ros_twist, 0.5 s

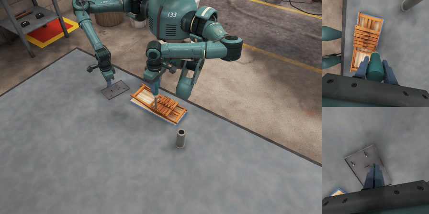R 429 -162 799, 0 0 -100, -46 -89 0, 2. L 431 174 964, -1 0 -100, 100 1 -1, 34. Base. Camera 1038 621 1704, -53 -37 -76, -57 82 0

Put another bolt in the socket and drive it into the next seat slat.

right_twist: {linear: {x: -0.010, y: 0.057, z: 0.055}, angular: {x: 0.17, y: 0.01, z: 0.46}}
right_gripper: {position: 0.000}
left_twist: {linear: {x: 0.000, y: 0.000, z: -0.012}, angular: {x: 0.00, y: 0.00, z: 0.00}}
left_gripper: {position: 0.000}
cmd_vel: {linear: {x: 0.000, y: 0.000}, angular: {z: 0.000}}
